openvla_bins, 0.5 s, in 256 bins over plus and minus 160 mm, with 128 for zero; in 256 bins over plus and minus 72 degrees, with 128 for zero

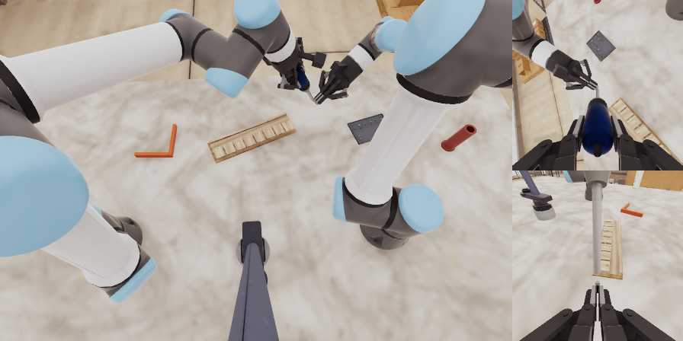R 223 -253 910, -66 65 38, -55 -76 34, 2. L 113 -260 719, 41 11 90, -28 96 1, 36. Camera 841, 0 -41 -91

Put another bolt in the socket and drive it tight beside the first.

128 128 127 128 128 128 3 133 127 137 128 128 128 79
